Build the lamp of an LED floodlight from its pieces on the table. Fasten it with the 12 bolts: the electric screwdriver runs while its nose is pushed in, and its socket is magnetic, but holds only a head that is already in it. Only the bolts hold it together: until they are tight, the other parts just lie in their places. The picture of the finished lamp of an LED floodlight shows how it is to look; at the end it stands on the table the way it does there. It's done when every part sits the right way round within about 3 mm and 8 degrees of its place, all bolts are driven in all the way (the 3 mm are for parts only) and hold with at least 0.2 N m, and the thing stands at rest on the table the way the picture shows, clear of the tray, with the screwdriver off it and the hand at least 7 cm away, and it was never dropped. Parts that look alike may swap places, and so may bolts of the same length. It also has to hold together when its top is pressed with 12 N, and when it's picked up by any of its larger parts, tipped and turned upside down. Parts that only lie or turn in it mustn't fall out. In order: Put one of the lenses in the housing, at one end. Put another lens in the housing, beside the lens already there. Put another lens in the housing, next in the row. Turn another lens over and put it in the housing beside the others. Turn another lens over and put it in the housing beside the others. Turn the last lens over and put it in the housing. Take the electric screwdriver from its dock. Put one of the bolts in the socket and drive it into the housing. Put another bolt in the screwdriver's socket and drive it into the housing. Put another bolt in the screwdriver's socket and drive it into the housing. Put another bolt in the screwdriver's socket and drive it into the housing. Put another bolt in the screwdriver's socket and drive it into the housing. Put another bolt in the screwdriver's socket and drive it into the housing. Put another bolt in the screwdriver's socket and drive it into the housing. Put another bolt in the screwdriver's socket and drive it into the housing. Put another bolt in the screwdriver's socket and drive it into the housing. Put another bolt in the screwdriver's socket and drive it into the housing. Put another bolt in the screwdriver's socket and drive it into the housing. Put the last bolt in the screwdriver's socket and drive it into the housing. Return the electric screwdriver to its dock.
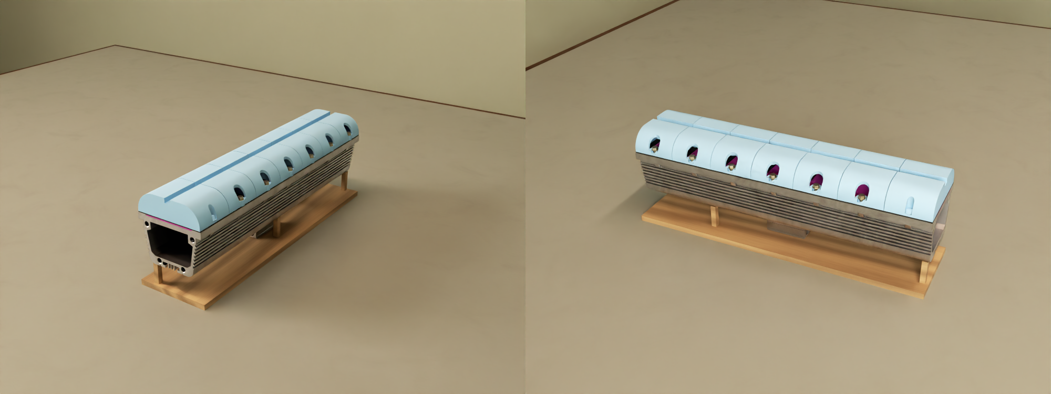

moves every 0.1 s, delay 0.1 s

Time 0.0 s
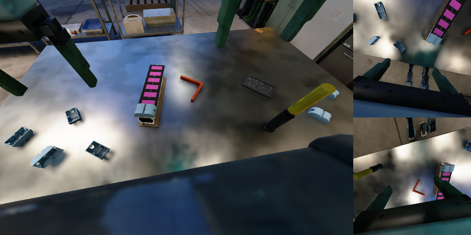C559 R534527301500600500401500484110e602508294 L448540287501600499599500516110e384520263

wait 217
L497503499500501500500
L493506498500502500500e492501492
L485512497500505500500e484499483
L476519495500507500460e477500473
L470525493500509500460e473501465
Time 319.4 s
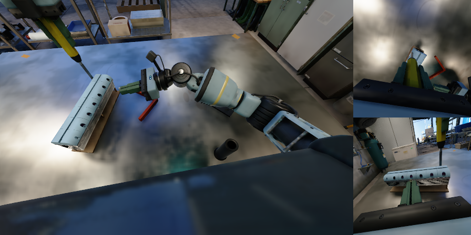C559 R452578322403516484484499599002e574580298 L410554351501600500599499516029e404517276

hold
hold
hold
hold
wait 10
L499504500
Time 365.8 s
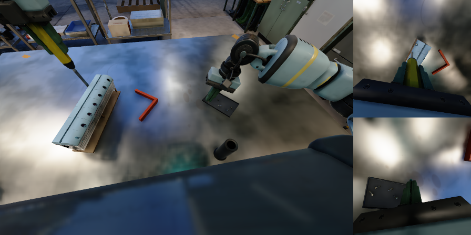C559 R533601330468595493407471523002e615554291 L410554340501600500599499516029e391516268

R446487495487520519500
R446487494485519518500 L499504501
R447486494484519518500
R448484495483518518500
R448483495481516518500e481514507
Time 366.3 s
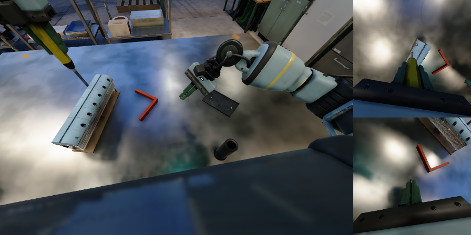C559 R504593327435575488437456564002e607560295 L410554340501600500599499516029e391516267

R448483495480515517500
R449484494479514517500
R449484494479512517500
R449485494478510517500 L499504500
R450485495478509516500
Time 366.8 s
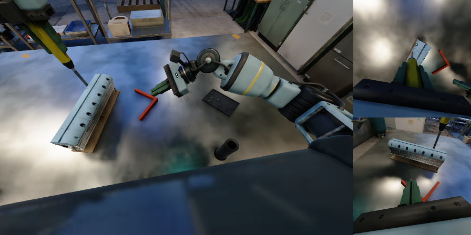C559 R476583324412544484469472591002e594569298 L410553340501600500599499516029e391516267

R455488496479508514500 L499504500
R462492496482506512500 L500504500
R470496497487504509500
R479498499493502506500
R488499499497501502500 L499504500
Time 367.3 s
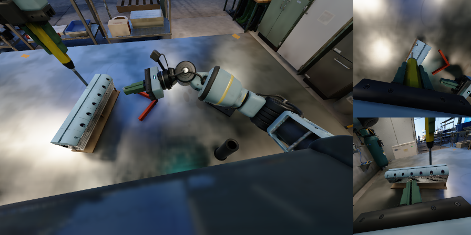C559 R455578322403518484483498599002e577580297 L410553340501600500599499516029e391516267

R495500499
L500504500
L500504501
L500504501
L500504501
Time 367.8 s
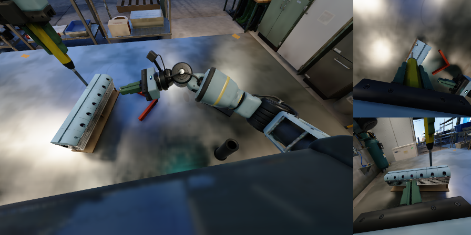C559 R453578322403517484484500599002e574581297 L410553340501600500599499516029e391516267

hold
L500504500
hold
hold
hold
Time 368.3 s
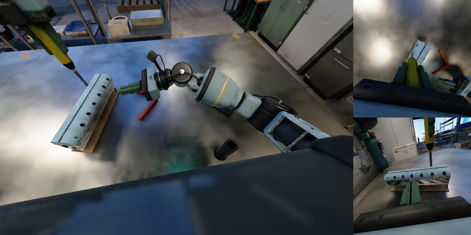C559 R453578322403517484484499599002e574581297 L410554340501600500599499516029e391516267

hold
hold
hold
hold
hold
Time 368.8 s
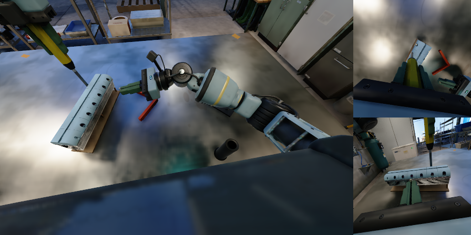C559 R453578322403517484484499599002e574581297 L410554340501600500599499517029e391516267

hold
L500504500
hold
L500504501
hold
L500504500
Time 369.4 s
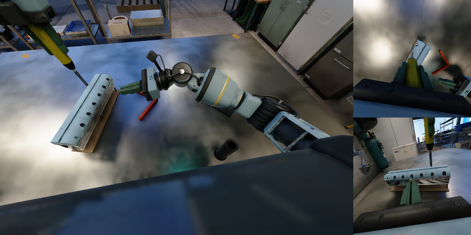C559 R453578322403517484484499599002e574581297 L410554340501600500599499516029e391516267

hold
hold
hold
hold
hold
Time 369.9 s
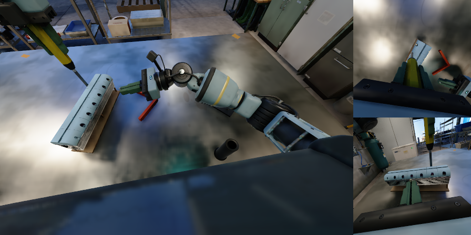C559 R453578322403517484484499599002e574581297 L410554340501600500599499516029e391516267

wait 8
L500502501
L500499501
L500494501
L500486500
R500500500 L501477499
L505474498
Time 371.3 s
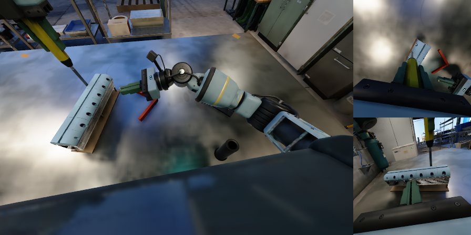C559 R453578322403517484484500599002e575580297 L410550340501600500599499516029e392515267

L513477496
L522479493e506487499
L531482489
L541483485
L546486484e509489501
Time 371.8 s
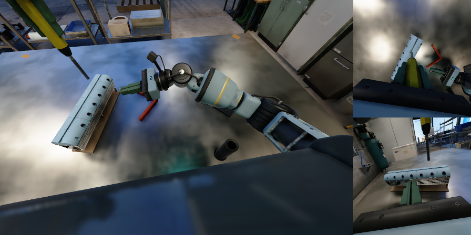C559 R453579322403517484484499599002e574581297 L421539336501600500599499516029e395509267

L547487485
L546488485
L543490484
L536493485e511491502
L528497489
